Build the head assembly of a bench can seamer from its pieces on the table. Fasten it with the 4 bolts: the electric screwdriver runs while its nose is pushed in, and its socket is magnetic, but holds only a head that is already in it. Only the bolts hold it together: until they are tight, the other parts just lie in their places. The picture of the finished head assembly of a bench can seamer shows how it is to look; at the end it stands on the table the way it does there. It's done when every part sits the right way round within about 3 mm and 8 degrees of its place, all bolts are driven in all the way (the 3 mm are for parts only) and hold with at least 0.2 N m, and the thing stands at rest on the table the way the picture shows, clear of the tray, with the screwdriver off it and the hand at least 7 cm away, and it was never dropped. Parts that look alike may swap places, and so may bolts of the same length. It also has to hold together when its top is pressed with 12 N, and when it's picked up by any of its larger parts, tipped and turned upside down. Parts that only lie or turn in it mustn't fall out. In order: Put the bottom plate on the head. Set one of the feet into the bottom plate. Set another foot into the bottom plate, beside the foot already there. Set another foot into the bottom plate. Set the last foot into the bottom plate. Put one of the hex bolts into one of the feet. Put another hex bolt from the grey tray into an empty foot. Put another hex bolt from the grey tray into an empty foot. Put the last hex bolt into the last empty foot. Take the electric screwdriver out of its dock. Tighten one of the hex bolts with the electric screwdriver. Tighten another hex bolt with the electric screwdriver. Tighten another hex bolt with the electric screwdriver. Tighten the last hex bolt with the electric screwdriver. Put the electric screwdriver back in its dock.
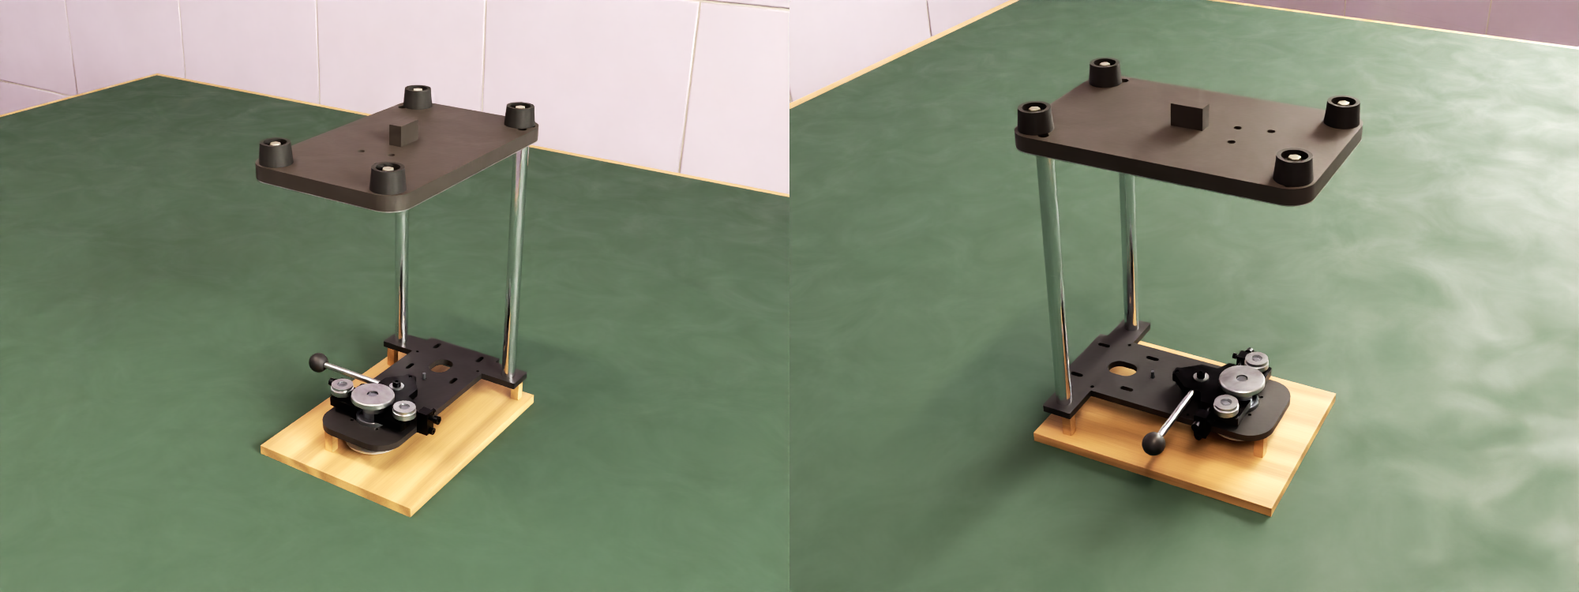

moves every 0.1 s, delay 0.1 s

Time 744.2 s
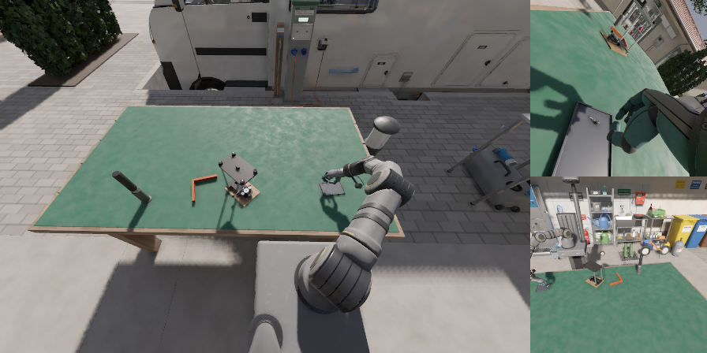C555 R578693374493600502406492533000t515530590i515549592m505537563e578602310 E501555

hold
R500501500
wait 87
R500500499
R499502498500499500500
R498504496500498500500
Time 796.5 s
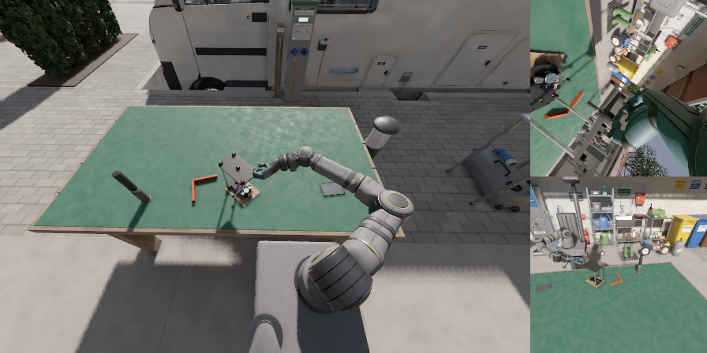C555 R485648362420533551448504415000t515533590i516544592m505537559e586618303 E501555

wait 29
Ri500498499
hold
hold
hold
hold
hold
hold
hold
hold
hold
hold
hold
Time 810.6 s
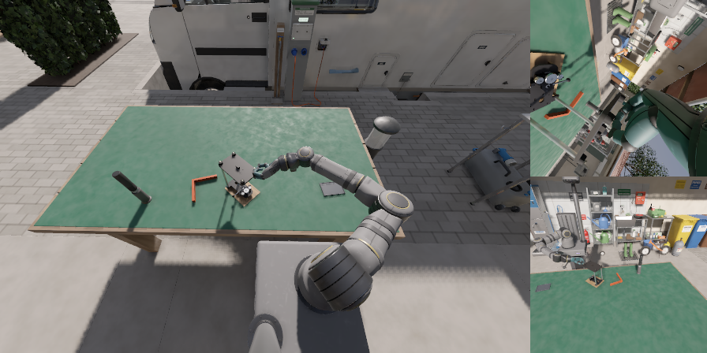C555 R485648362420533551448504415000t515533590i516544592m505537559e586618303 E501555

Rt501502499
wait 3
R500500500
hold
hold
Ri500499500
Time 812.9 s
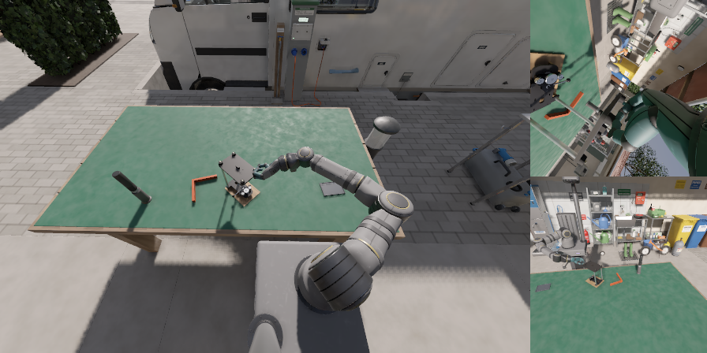C555 R485648362420533551448504415000t515533590i516545592m505537559e586618303 E501555

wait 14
Rt500501500
hold
hold
hold
hold
hold
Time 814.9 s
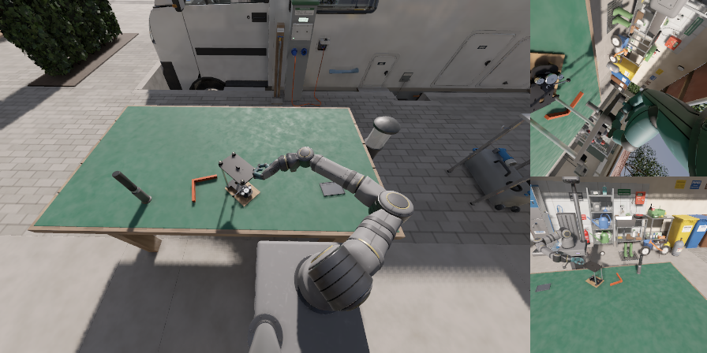C555 R485648362420533551448504415000t515533591i516544592m505537559e586618303 E501555

hold
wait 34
Rt500502499
hold
hold
hold
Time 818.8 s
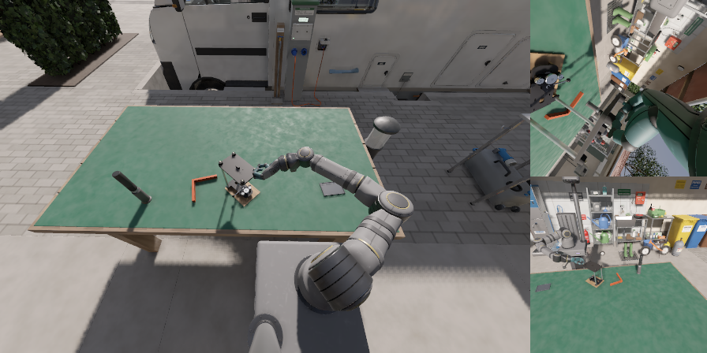C555 R485648362420533551448504415000t515534591i516544592m505537559e586618303 E501555

hold
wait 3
R501500500
hold
hold
hold
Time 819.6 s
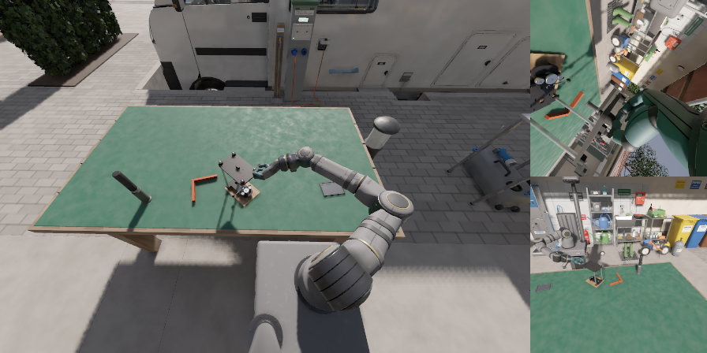C555 R485648362420533551448504415000t515534591i516544592m505537559e586619303 E501555

hold
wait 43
Rt500501499
hold
hold
hold
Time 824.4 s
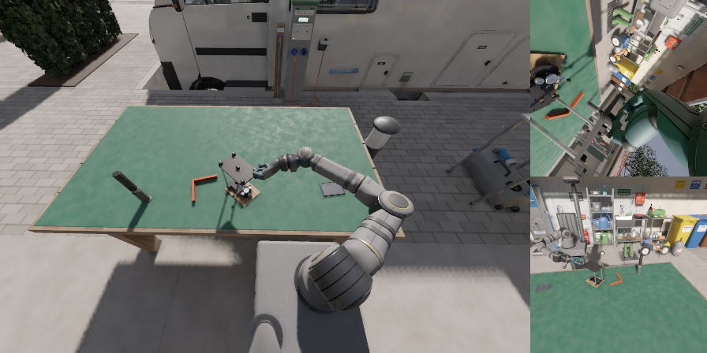C555 R485648362420533551448504415000t515534590i516544592m505537559e586619303 E501555

hold
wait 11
Ri501498499
hold
Ri500498499
hold
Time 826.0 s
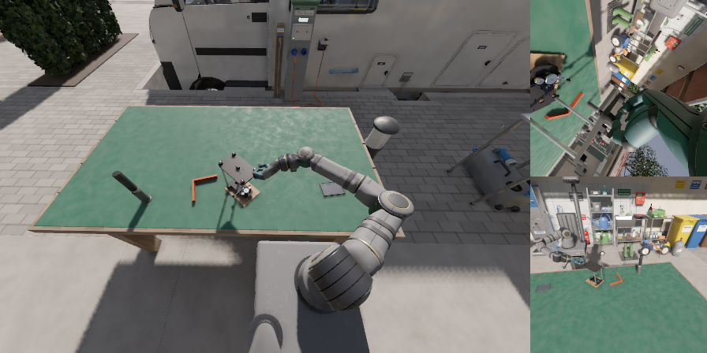C555 R485648362420533551448504415000t515533590i516544592m505537559e586618303 E501555

hold
hold
hold
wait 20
R500500501
hold
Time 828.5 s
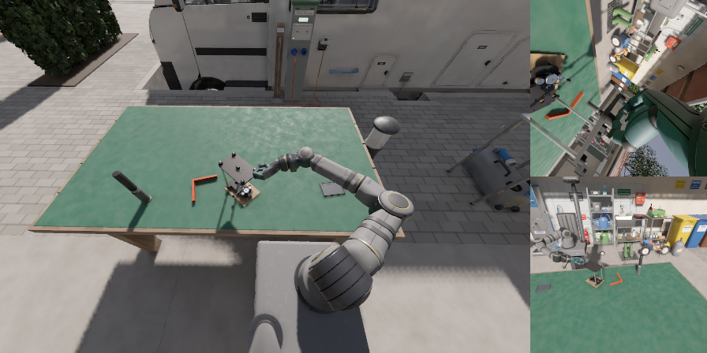C555 R485648362420533551448504415000t514533590i516544592m505537559e586619303 E501555

R501500501
hold
hold
hold
Rt500501500i500499500
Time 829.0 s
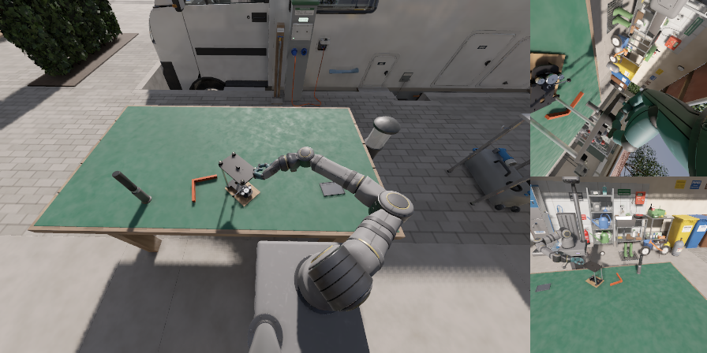C555 R485648362420533551448504415000t514533590i516544592m505537559e586619303 E501555

Rt500501500i500499500
Rt500499500i500501500
Rt500498500i500502500
Rt500497500i500503500
Rt500496500i499504500
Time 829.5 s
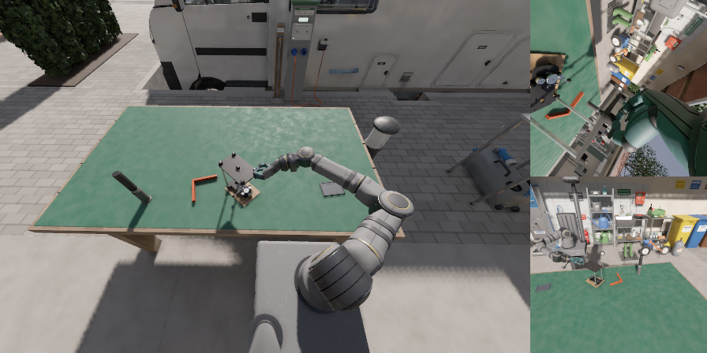C555 R485648362421533551448504415000t514532591i516545592m505537559e586619303 E501555

Rt500498500i499504500
Ri499504500
hold
hold
hold
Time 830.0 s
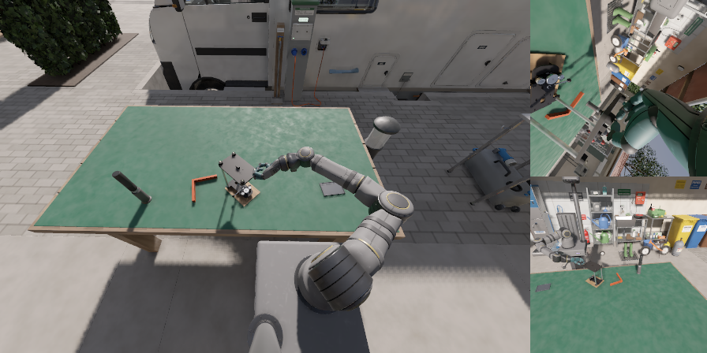C555 R485648362420533551448504415001t514530591i515549592m505537559e586619303 E501555

hold
hold
hold
hold
R501499500
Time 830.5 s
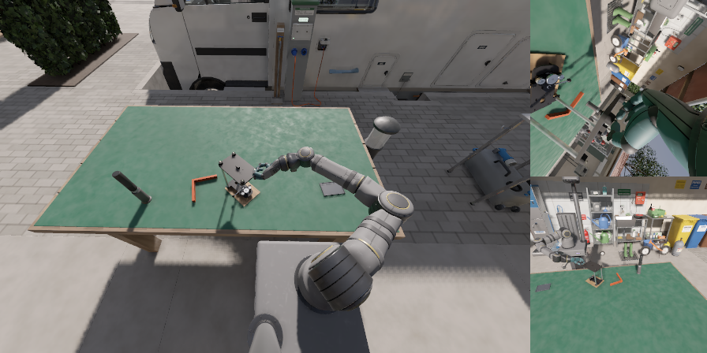C555 R485648362420533551448504415001t514530591i515550592m505537559e586619303 E501555

R502498499
R504496497i500500501
R506494496i500501500m500500501
R508492494i500500499m500500502
R508491495i500500499
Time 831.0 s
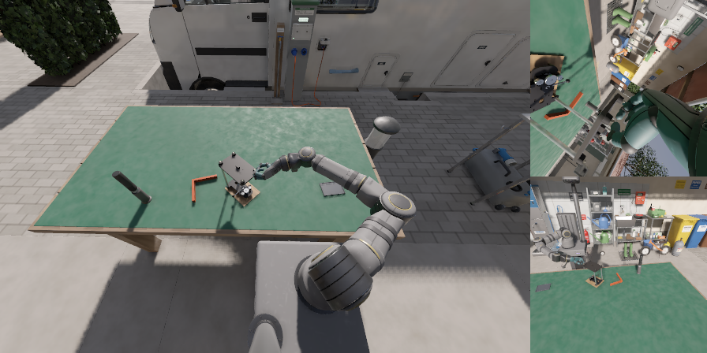C555 R486647362421533551448504415001t514530591i515550592m505537560e587618302 E501555

R507491495t500499500m500500502
R505493497
hold
hold
hold
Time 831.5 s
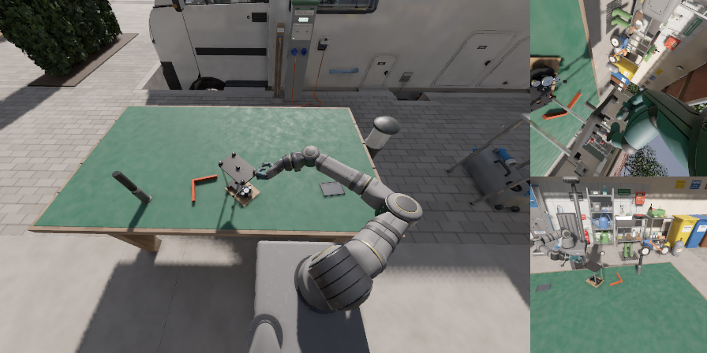C555 R488644360421533551448504415002t514529591i515550591m505537562e589617300 E501555

hold
hold
hold
hold
hold
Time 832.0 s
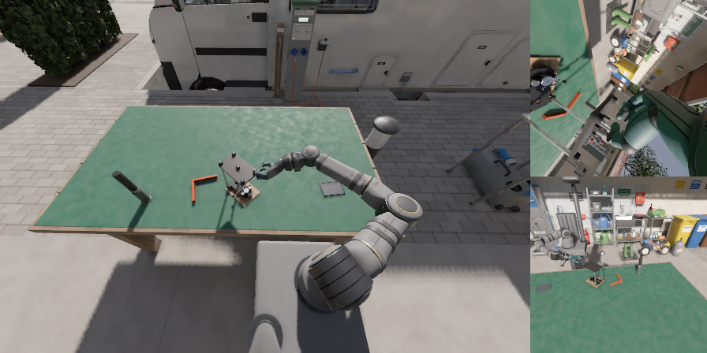C555 R488644360420533551448504415002t514529591i515550591m505537562e589617299 E501555

hold
hold
hold
hold
hold
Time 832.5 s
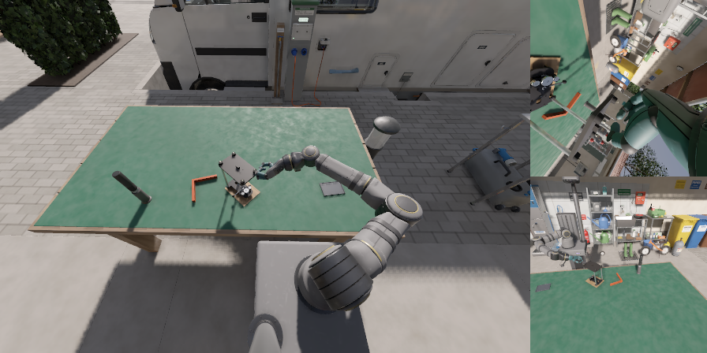C555 R488644360420533551448504415002t514529591i515550591m505537562e589617300 E501555

hold
hold
hold
hold
hold
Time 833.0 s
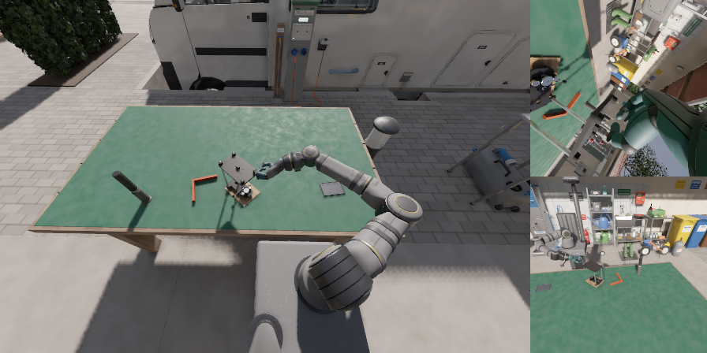C555 R488644360420533551448504415002t514529591i515550591m505537562e589617300 E501555

hold
hold
hold
hold
hold
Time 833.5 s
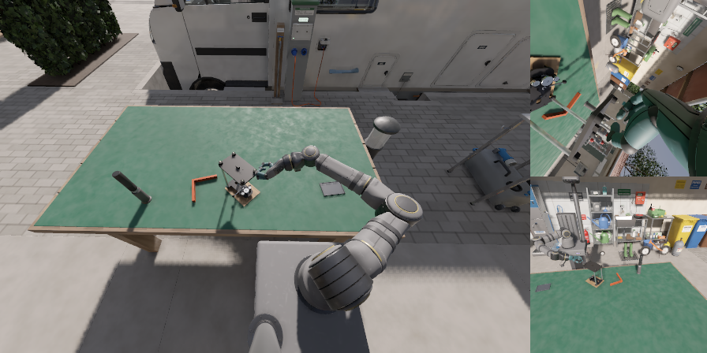C555 R488644360420533551448504415002t514529591i515550591m505537562e589617300 E501555

hold
hold
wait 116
R501498500e500504499
R501496501
R501492501e500507499
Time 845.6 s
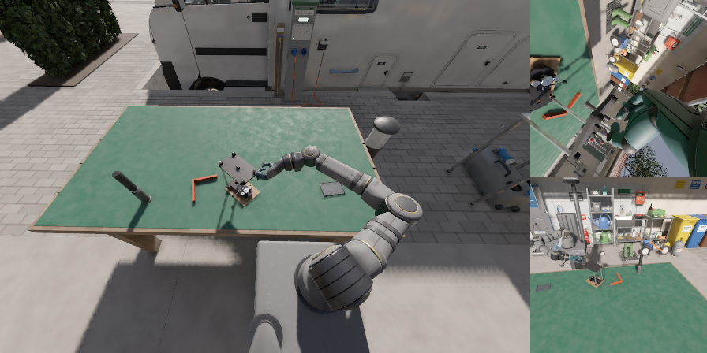C555 R488644360420533551448504415002t514529591i515550591m505537562e589617299 E501555

R501486500
R501478500
R500469500
R500463500
R499460500
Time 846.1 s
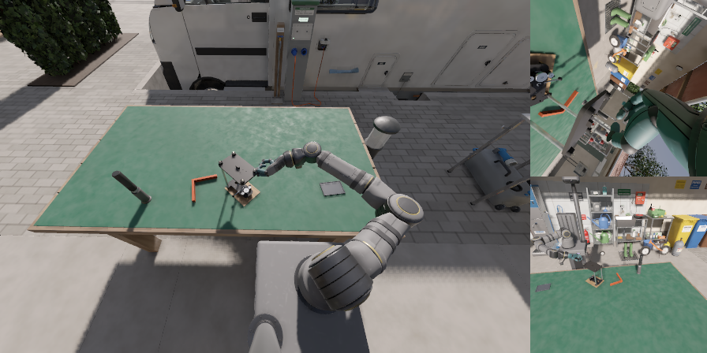C555 R489638360421533551448504415002t514529591i515550591m505537562e589616299 E501555

R499463500
R499470500
R500480500
hold
hold
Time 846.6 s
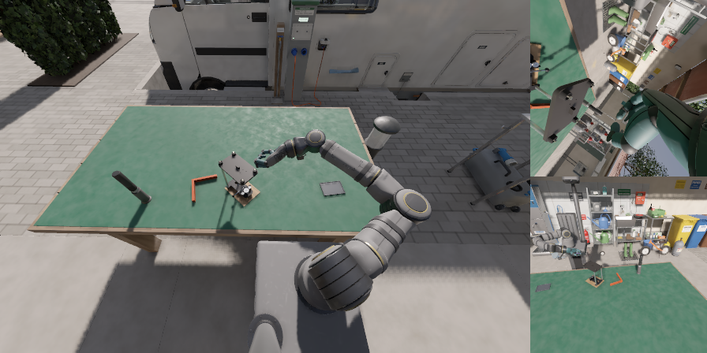C555 R488625360421534551448504415002t514529591i515550591m505537562e589610300 E501555

hold
hold
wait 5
B500501500
B499505500
B497513500
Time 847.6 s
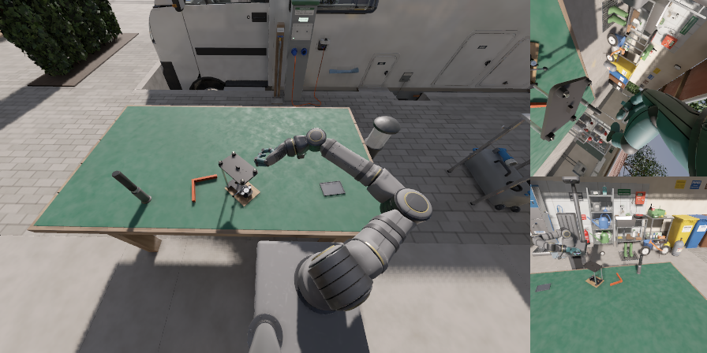C555 R488624360420533551448504415002t514529591i515550591m505537562e589609299 E501555

B494523500
B492533500
B490541500
B488549500
B487555500
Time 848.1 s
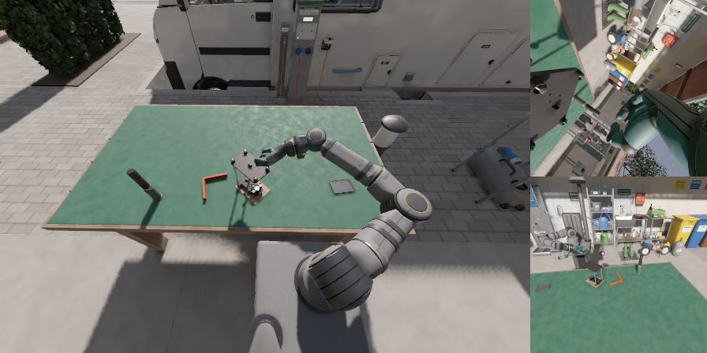C555 R488625359420533550448504414002t514529591i515550591m505537562e591610300 E501555

B486561500
B484565500
B483568500
R499499500 B483569500
B484570500
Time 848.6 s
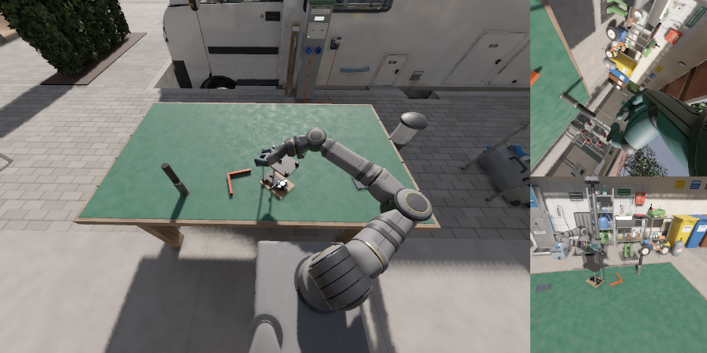C554 R492617362420533550448504415002t514529591i515550591m505537562e596603303 E501555

B484569500
B484566500
B485562500
B486558500
B488552500
